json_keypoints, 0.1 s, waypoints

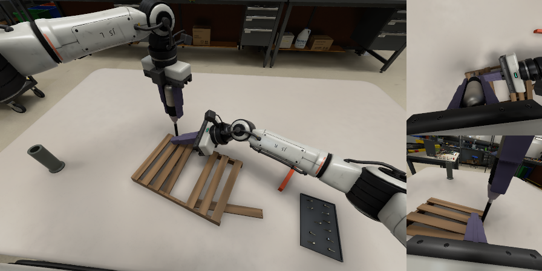R 526 155 46, 16 87 -47, 98 -18 1, 0. L 558 152 159, 2 0 -100, -40 -92 0, 36. Base. Head 6 48. Camera 147 8 509, 67 7 -74, 11 -99 0
{"right": {"points": [506.3, 50.9, 102.9, 516.0, 156.5, 46.0, 535.7, 152.9, 46.2]}, "left": {"points": [555.5, 151.9, 279.1, 546.3, 125.9, 159.0, 568.7, 177.1, 159.2]}, "base": [0.0, 0.0, 0.000], "head": [0.111, 0.838]}

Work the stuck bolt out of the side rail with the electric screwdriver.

{"right": {"points": [505.5, 50.4, 92.3, 513.7, 153.9, 31.4, 533.5, 150.5, 31.5]}, "left": {"points": [557.4, 153.4, 279.0, 554.3, 141.3, 159.2, 562.5, 160.0, 158.9]}, "base": [0.2, 0.0, 0.000]}
